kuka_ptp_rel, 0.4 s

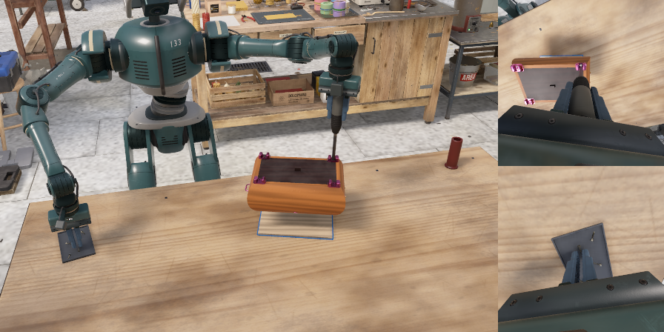R joints 84 34 -120 59 -76 59 13, 560 -308 29, 0 0 -100, 16 -99 0, 7. L joints 98 52 -74 50 80 -110 -35, 533 496 349, 0 -1 -100, 54 84 -1, 32. Torso joints 410. Base. Camera 1783 12 994, -84 15 -53, 19 98 -3

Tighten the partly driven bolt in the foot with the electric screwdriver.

R: PTP_REL {A1 -1.61, A2 -0.73, A3 0.13, A4 -1.46, A5 -0.02, A6 -1.00, A7 -0.48}
R: GRIP(8.6)
L: GRIP(0.0)
